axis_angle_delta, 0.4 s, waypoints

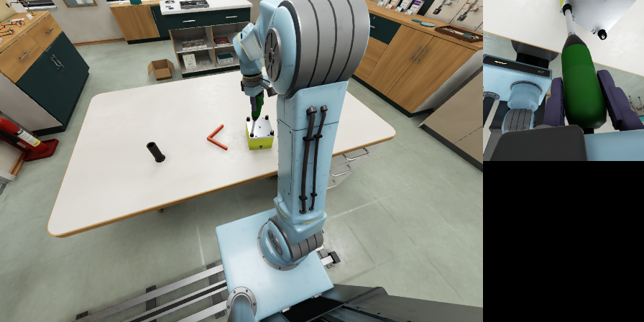R 487 -40 1032, -15 -10 -98, 55 -83 0, 36. Base. Camera 9 163 1407, 55 -17 -81, -30 -95 0

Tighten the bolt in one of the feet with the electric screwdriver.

position: 0.1 0.0 -0.5; gripper: 0.0
base: 0.0 0.0 0.0
